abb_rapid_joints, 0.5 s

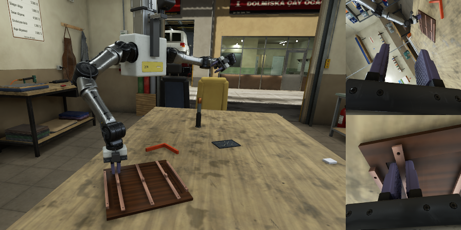R joints 49 63 -89 64 88 -49 31, 440 -580 786, 0 -1 -100, 50 87 0, 11. L joints 62 72 -59 105 149 -79 -22, 421 288 1215, -27 -89 -37, 61 14 -78, 44. Torso joints 443. Base. Camera 1114 -1027 1235, -61 75 -25, 77 63 2
T_ROB_R: MoveAbsJ [48.9,62.8,-89.2,63.7,88.2,-49.3,31.5], vmax, fine, tool0;
T_ROB_R: g_MoveTo 11.3;
T_ROB_L: MoveAbsJ [62.0,71.7,-59.2,105.1,149.5,-79.5,-21.7], vmax, fine, tool0;
T_ROB_L: g_MoveTo 44.5;
Set_torso [442.9];
Set_base [0.0,0.0,0.0];

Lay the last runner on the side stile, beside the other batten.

T_ROB_R: MoveAbsJ [48.6,62.5,-89.0,63.4,88.3,-49.2,31.4], vmax, fine, tool0;
T_ROB_R: g_MoveTo 8.6;
